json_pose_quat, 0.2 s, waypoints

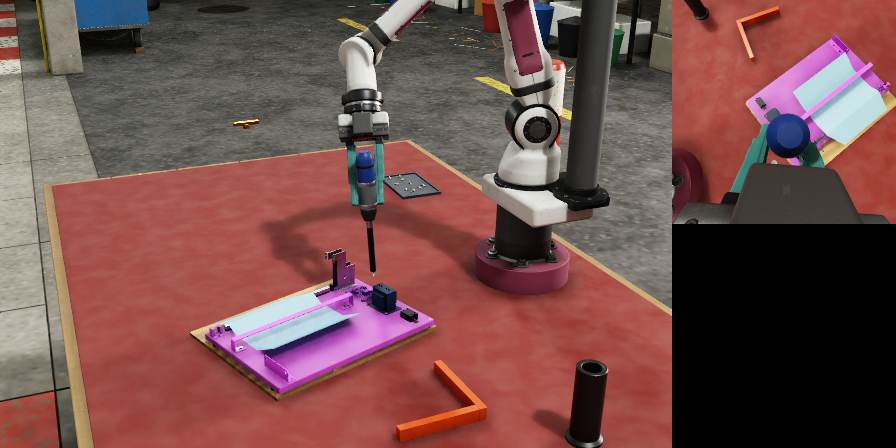R 308 10 959, 13 46 -88, 91 -40 -7, 29. Camera 795 1218 1456, -31 -87 -38, -94 34 -2
{"arm": {"position": [0.308, 0.010, 0.959], "rotation": [0.164, -0.816, -0.522, -0.187], "gripper": 0.029}}

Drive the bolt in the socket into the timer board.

{"arm": {"position": [0.319, 0.023, 0.951], "rotation": [0.151, -0.779, -0.579, -0.190], "gripper": 0.000}}
